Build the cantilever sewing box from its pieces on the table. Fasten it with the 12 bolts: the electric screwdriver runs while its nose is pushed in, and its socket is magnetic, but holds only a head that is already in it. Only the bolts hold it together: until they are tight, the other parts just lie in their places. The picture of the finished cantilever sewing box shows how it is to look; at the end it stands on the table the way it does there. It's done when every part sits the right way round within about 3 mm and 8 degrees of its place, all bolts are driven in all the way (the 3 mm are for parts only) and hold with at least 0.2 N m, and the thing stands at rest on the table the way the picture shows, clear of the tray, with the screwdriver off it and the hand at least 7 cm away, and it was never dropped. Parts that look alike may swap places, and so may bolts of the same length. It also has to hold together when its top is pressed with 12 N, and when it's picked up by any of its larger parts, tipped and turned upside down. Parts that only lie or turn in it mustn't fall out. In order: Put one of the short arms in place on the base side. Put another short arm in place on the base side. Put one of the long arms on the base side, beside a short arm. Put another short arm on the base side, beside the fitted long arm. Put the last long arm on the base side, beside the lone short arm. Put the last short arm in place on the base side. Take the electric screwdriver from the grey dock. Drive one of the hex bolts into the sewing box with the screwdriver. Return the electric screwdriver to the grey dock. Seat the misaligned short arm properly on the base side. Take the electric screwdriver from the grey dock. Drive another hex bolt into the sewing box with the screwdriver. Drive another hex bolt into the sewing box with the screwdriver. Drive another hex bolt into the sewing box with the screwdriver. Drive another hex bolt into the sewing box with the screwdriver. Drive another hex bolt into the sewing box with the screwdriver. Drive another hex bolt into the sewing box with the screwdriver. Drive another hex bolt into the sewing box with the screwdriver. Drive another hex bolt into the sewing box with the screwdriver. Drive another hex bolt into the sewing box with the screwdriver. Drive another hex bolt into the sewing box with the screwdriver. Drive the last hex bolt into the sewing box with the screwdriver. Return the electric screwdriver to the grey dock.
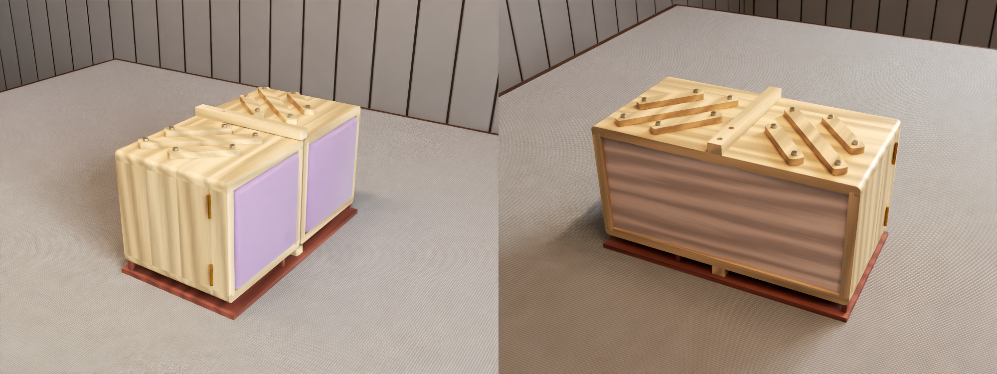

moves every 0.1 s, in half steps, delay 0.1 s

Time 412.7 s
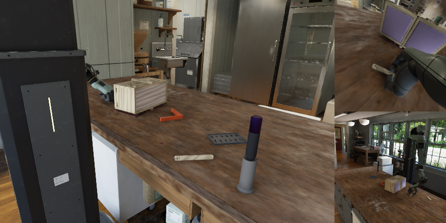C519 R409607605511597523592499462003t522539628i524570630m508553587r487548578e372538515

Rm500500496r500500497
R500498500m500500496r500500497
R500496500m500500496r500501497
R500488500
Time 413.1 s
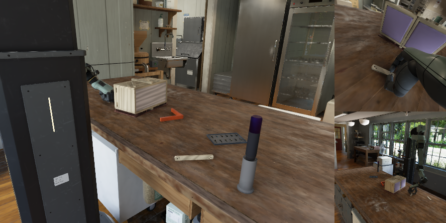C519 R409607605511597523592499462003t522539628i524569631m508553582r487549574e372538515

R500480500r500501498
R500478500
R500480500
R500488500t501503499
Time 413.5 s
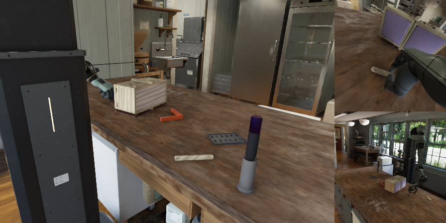C519 R409603605511597523592499462003t522539628i524569631m508553580r487550571e372538514

R499496502
hold
hold
hold
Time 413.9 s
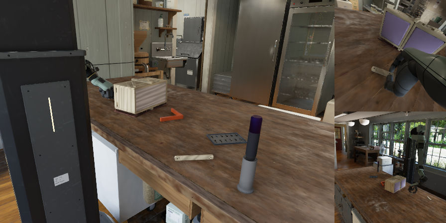C519 R409602605511597523592499462003t523539628i524569631m508553580r487550571e372538514

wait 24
R500498500499498502500
R500496500497494501500
R499492502494488501500
R497488505491478504500
R497484508486472503500
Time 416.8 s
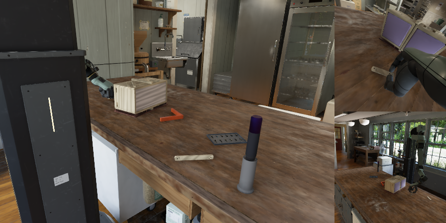C519 R408601605509597522594499466003t523539628i524569631m508553580r487550571e372539514

R497482508483470504500
R496480510485468502500
R495484508485468502500
R493486507485468502500
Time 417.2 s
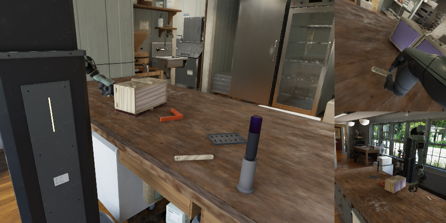C519 R407597606503599511599499489003t523539628i524569631m508553580r487550571e373539513

R492486509486468500500
R493490507485468498500
R493492507485468498500
R492496509485468498500
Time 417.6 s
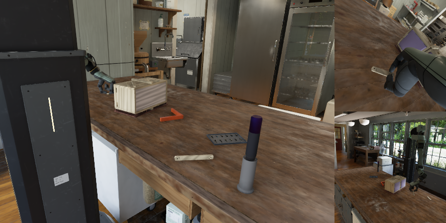C519 R406594608501600499599499514003t523539628i524569631m508553580r487550571e373539514

R493498507484468495500
R493498507485470493500
R492498509487470494500
R490498508487468494500
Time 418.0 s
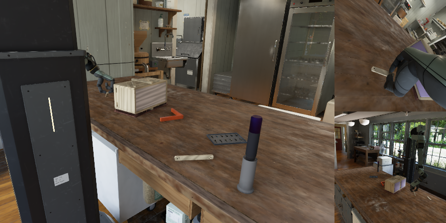C519 R405594609506599487593499538003t523539628i524569631m508553580r487550571e373538515

R491498506486468492500
R491498506486468492500
R491496506489468491500
R491494506489468491500
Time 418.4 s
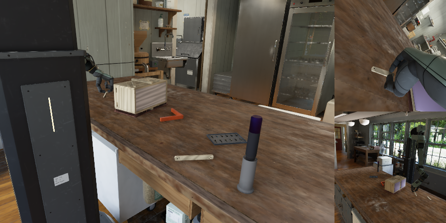C519 R403593610516596479580500559003t523539628i524569631m508553580r487550571e372538515

R491492506489470488500
R489490507489470488500
R490492505490468489500
R491492506491468487500
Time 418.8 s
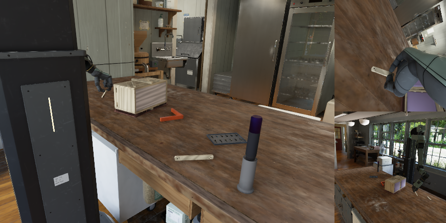C519 R401591612530592476564500577003t523539628i524569631m508553580r487550571e370539514

R490494505492468486500
R488494504494468487500
R489494503494468487500
R491492504495468485500
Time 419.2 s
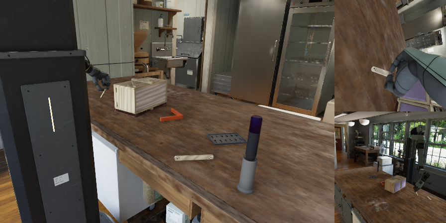C519 R400590613544587479542500591003t523539628i524569631m508553580r487550571e369541510

R492492502496468483500
R492492502496468483500
R491492504498470485500
R492494502498470485500
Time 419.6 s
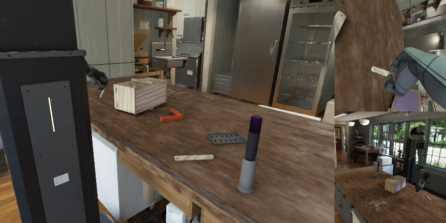C519 R398587615559580489519500598003t523539628i524569631m508553580r487550571e368544505

R492494502501468484500
R492494502501468484500
R493494500501468484500
R493492500502468485500
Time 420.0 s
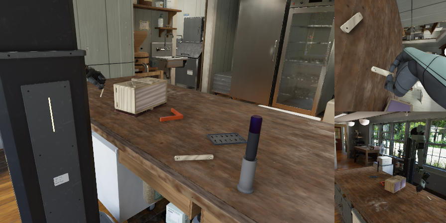C519 R397585616569572504495500600003t523539628i524569631m508553580r487550571e368547498

R494494499504468486500
R493494500505468484500
R494494501505468484500
R496494500505468484500
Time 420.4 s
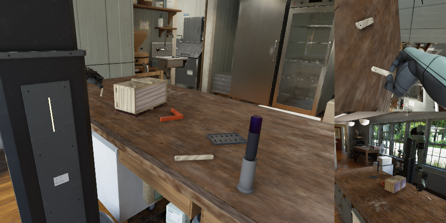C519 R395583617574563523470500595002t523539628i524569631m508553580r487550571e370550490

R496494500507468485500
R496494500508468486500
R497494501510468487500
R497496501509468489500
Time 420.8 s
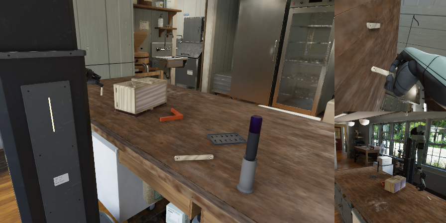C519 R394582618572553544447501585002t523539628i524569631m508553580r487550571e371553482

R497496501509470489500
R497494501509472489500
R497494501509476489500
R499496502510478492500
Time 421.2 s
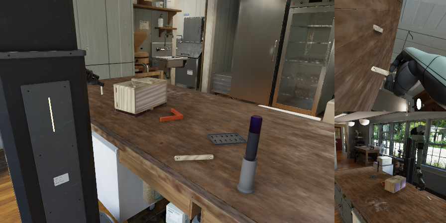C519 R393580619564543564429500571002t523539628i524569631m508553580r487550571e373554477

R500498500509478494500
R500498500506480494500
R499496502506482494500
R499496502508484495500
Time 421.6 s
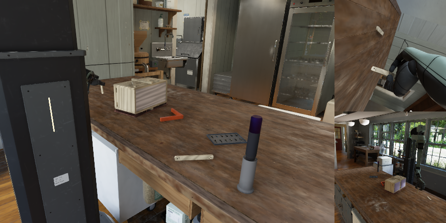C519 R392579619555536576419501559002t523539628i524569631m508553580r487550571e374554475

R499498502508482495500
R499498502508480495500
R499494502510476495500
R499494502512476496500
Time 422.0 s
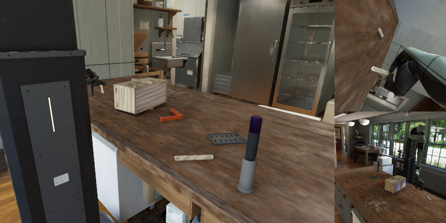C519 R391578620545530584412501547002t523539628i524569631m508553580r487550571e375554475

R501496503512476496500
R501496503509482496500
hold
hold
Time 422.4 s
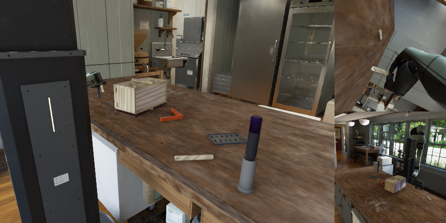C519 R390577621531521593405500531002t523539628i524569631m508553580r487550571e378554478

hold
hold
hold
R500502500
R500514500e500518500
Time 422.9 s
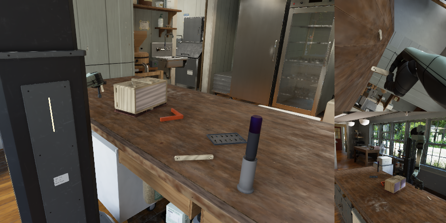C519 R390577621530521593405500531002t523539628i524569631m508553580r487550571e378554478

R500528500e500534500
R498534499e500538500
R499526502e500530500
R500514500
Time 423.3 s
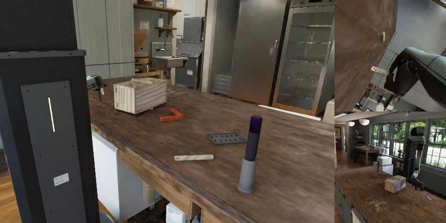C519 R390582621530521593405500531002t523539628i524569631m508553580r487550571e378559478

hold
hold
hold
hold
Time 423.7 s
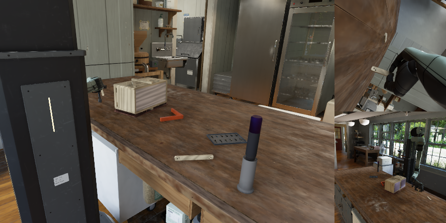C519 R390584621530521593405500531002t523539628i524569631m508553580r487550571e378561478

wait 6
R500506500
R498516499
R497524493498500499500
R494528482496498500500
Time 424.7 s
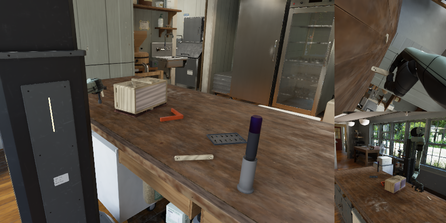C519 R390586621530521593405500531002t523539628i524569631m508553580r487550571e378561478

R491526473491498504500
R489520469481500507500
R490520468471500508500
R492520471468500510500
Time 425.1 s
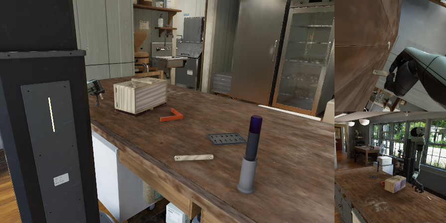C519 R388592614529532590405500530002t522539628i524569631m508553580r487550571e377562474

R495522478468500510500
R496524481469500509500
R496526483470502510500
R495532485469502511500t501502499
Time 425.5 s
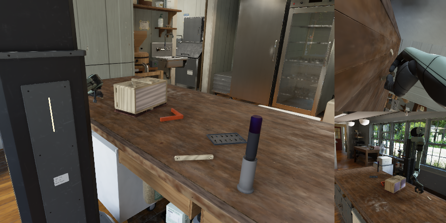C519 R387598609526554580405501530002t523539628i524569631m508553580r487550571e377562474

R496532488471500508500t500503499i501497499
R498524492477500507500i500498500
R498514496485500505500t499502500
Ri500499500
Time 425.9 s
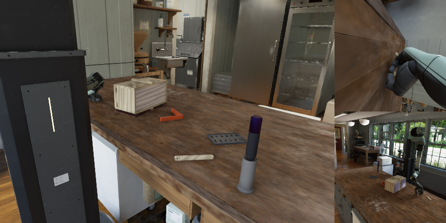C519 R386605606522570568405500531000t523543627i525565629m508553580r487550571e378561479

Rt500501500i500499500
Rt500502500i500498500
hold
hold
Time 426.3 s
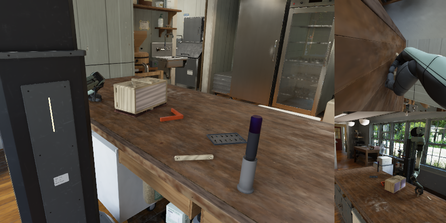C519 R385605606522571567405500531000t523544627i525564629m508553580r487550571e378561480

Rt500501500i500498500
Rt500501500
hold
Rt500502500i500498500
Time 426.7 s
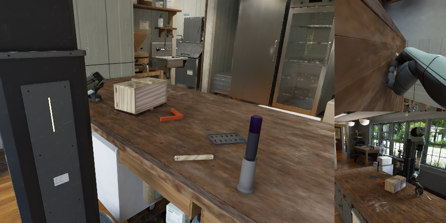C519 R385605606522571567405501531000t523545627i525563630m508553580r487550571e378561480

hold
Rt500499500i500501500
Rt500492502i499511501m500500503r500499504
Rt500483501i498520501m500498505r500499507
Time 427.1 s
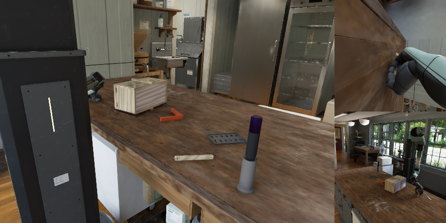C519 R386605606522571567405501531000t522545628i525563630m508553580r487550571e378561480

Rt500482501i498517501m499500508r500499507
Rt500486500i497519500m499501507r500500505
Rt500494500i498514500m500501504
Ri498511500r500500501
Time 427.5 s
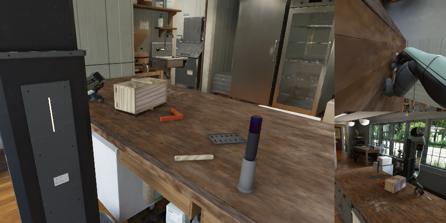C519 R386605606522571567405501531024t522526629i522586630m508552589r487549579e378561480

R500500500i500501500
Ri501496500
hold
R499500497i500497500
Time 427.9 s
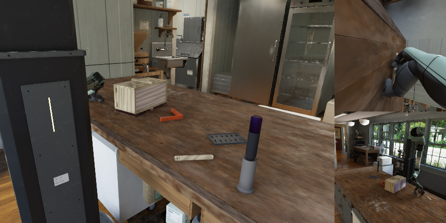C519 R386605606522571567405501531026t522525629i522589630m508552590r487549580e378561480

Ri500499500
R499500497t500503499i500498499m500500499r500500499
R499500497t500501500i500499500m499500500r500499500
R498500496r499500500
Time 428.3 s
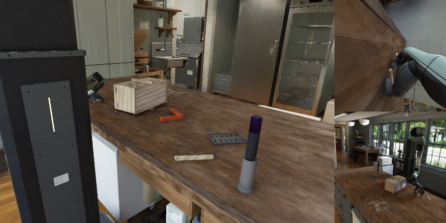C519 R385605605522571567405501531024t522526628i522587630m508552589r487549579e378561479

R498500496i500501501m500500501r500500501
R497498493t500499500
R497496489
R494490487t500501500i500499500
